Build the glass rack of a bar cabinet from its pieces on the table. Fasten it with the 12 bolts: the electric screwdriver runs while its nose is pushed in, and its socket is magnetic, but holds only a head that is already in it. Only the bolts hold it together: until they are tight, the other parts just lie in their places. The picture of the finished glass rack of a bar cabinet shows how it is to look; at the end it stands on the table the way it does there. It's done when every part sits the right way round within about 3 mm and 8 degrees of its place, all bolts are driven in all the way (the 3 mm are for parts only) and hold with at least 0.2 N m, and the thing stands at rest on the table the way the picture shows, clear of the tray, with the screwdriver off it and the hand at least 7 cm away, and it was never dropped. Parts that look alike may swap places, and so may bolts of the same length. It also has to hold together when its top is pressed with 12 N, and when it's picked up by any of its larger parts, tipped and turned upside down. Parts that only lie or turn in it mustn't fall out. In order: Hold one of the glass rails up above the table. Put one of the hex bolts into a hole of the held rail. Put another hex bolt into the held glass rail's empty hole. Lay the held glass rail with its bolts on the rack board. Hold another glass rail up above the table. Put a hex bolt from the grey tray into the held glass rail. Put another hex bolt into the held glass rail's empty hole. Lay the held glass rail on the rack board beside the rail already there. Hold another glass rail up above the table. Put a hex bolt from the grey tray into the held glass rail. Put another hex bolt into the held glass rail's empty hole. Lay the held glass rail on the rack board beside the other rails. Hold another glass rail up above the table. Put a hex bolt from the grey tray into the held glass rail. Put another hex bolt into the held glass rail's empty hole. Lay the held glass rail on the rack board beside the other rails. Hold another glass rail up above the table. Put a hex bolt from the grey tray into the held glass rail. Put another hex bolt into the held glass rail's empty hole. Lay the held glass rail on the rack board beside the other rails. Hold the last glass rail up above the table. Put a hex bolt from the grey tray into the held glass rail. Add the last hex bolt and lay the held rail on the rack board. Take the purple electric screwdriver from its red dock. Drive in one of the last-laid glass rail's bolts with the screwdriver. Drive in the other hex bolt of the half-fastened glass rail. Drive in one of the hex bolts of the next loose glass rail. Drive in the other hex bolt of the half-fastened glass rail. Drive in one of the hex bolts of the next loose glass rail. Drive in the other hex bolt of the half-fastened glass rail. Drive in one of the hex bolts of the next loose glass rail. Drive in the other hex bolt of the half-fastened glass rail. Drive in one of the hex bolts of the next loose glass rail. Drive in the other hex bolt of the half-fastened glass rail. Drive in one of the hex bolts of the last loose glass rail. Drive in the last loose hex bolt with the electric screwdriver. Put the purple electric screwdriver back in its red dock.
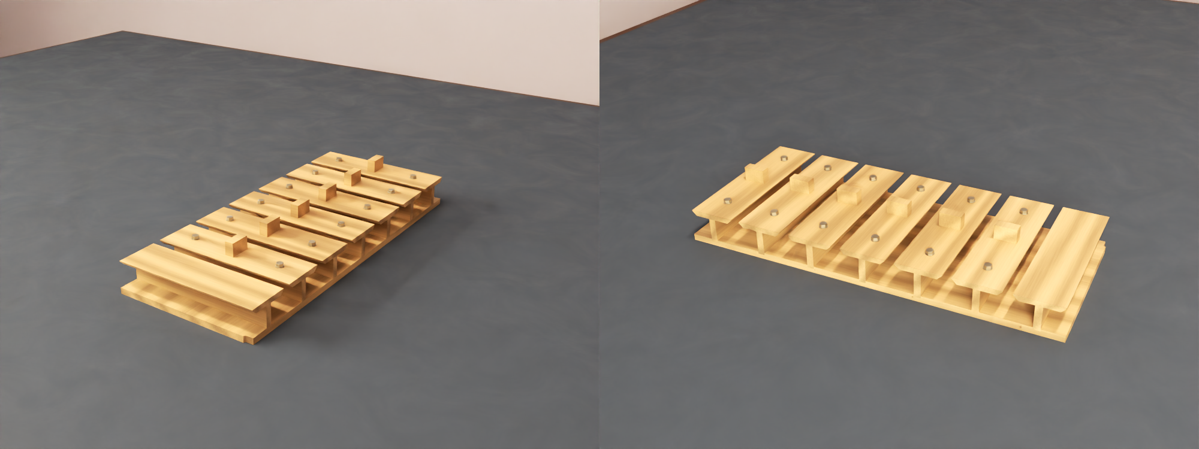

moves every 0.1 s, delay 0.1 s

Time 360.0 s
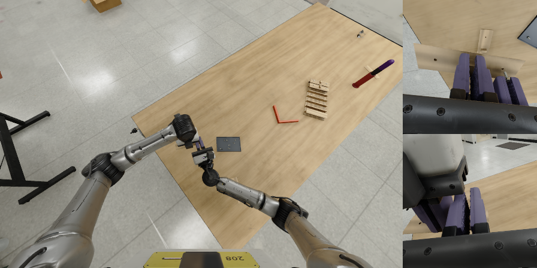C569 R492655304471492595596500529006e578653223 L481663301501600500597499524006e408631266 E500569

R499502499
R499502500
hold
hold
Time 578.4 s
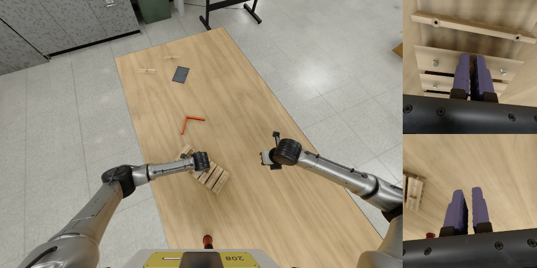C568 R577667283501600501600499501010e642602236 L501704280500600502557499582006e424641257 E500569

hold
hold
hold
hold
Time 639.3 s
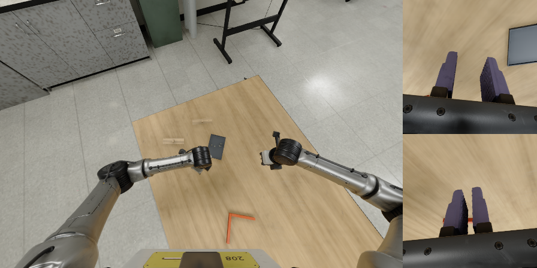C568 R578669282501600501600499500010e642604234 L502687281499600500560501580033e423639262 E500569

hold
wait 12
L499500501500501500500
L495501505500503500500
L489503511500507500500
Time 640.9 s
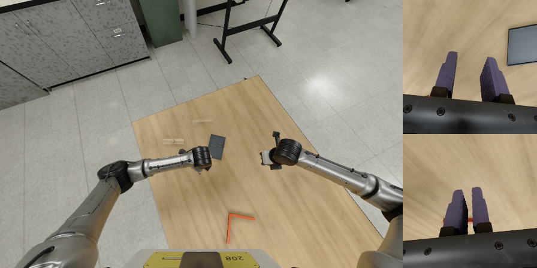C568 R578669282501600501600499500010e642604234 L502687281499600500561501580033e422639263 E500569

L480504520500512500500
L472505527500516500500
L466506533500520500500
L463507535500523500500
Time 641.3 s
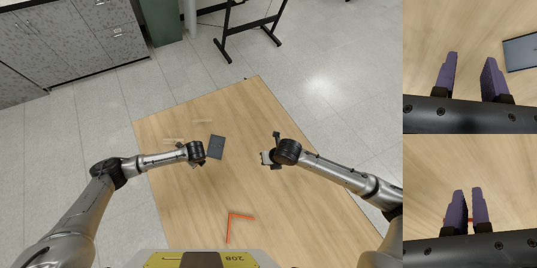C568 R578668282501600501600499500010e642604234 L493689290499600500574501567033e414633267 E500569

L462506536500524499500
L461505536500524499500
L461505537500523500500
L461506537500523500500
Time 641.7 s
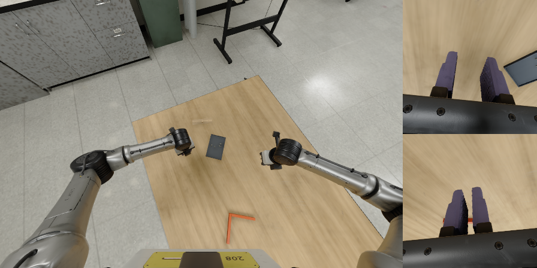C568 R578669282501600501600499500010e642604234 L477692305500600500593500537033e405624270 E500569

L463508535500522500500
L468510530500519500500
L477512523500515500500
L487512514500510500500
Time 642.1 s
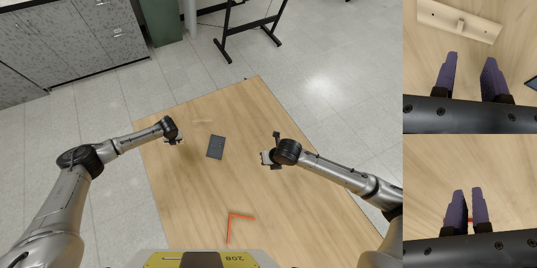C568 R578669282501600501600499500010e642604234 L462695319500600500600500509033e402620273 E500569

L494510507501505500500
L498507502
L499504500
L500502500500500500500
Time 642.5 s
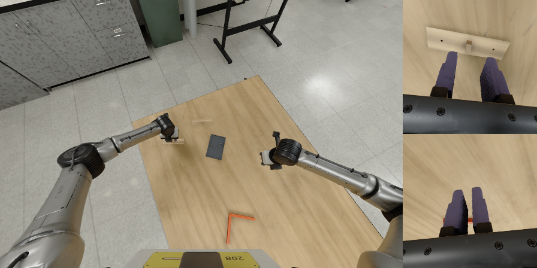C568 R578669282501600501600499500010e642604234 L460699322501600500600499502033e403621273 E500569

hold
L500500500
hold
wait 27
L500502500500500500496
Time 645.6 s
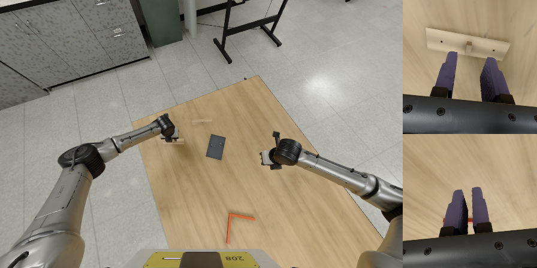C568 R578669282501600501600499500010e642604234 L460700322501600500600499502033e403621273 E500569

L499505499
L499511498
L499517498
L499519499501500500500
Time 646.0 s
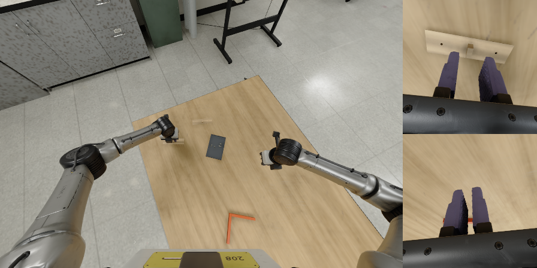C568 R578669282501600501600499500010e642604234 L459704322501600500600499502029e405622272 E500569

L500517500
L500513501
L500509501
L500505500
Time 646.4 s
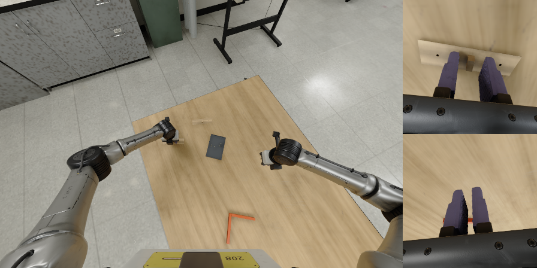C568 R578668282501600501600499500010e642604234 L459710322501600501600499502029e408625271 E500569

hold
hold
L501500500500500500470
hold
L500500500
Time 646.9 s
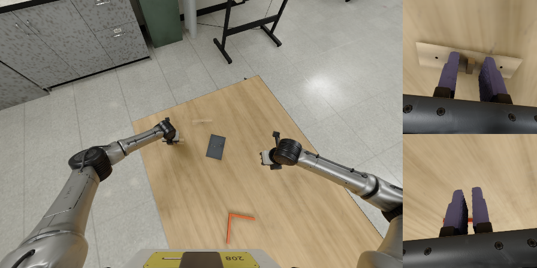C568 R578669282501600501600499500010e642604234 L459710322501600501600499502029e408625271 E500569

hold
hold
hold
hold
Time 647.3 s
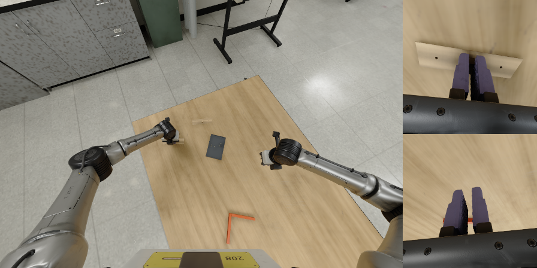C568 R578669282501600501600499500010e642604234 L459710322501600501600499502007e408625271 E500569

hold
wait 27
L500498500
L500495500
L502490500
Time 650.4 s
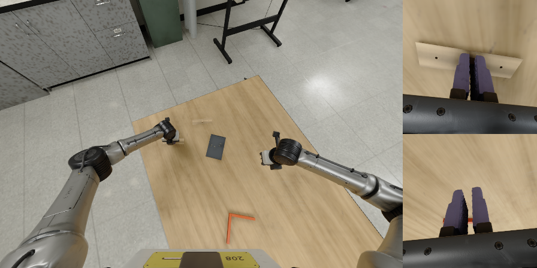C568 R578669282501600501600499500010e642604234 L459709322501600501600499502006e407625271 E500569

L505484498500499500500
L510477495500498500500
L514470491499497500500
L520465488499495500500
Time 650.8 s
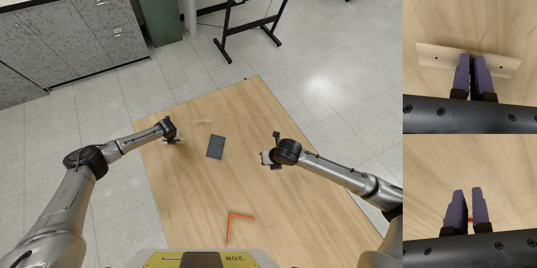C568 R578669282501600501600499500010e642604234 L462702320500600501600499504006e405623272 E500569

L524463485500494500500
L527463482500494500500
L527462481499494500500
L528462482499493500500
